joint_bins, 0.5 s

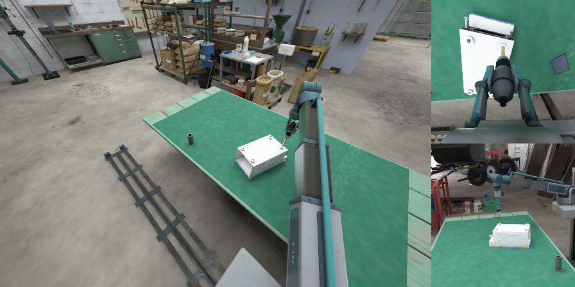R joints -27 105 173 173 -1 -105 31, 748 348 288, 1 -1 -100, -8 -100 1, 29. Torso joints 580. Base. Head 44 46. Camera 14 226 811, 50 48 -72, 69 -72 0

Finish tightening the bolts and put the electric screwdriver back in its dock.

127 128 129 129 126 127 128 0 128 128 128 128 128 128
